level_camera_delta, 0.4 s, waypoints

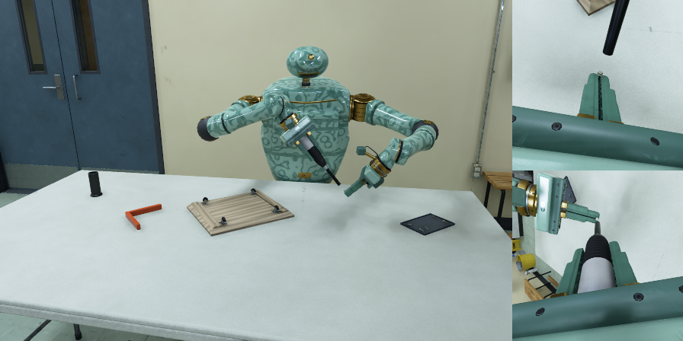R 192 355 1282, 61 76 -21, -79 56 -25, 31. L 303 479 1241, -65 72 22, 34 1 94, 2. Base. Camera 578, -1 30 95, 100 2 0

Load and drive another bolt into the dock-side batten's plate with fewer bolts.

R506506497500500500469 L500500500500500500498
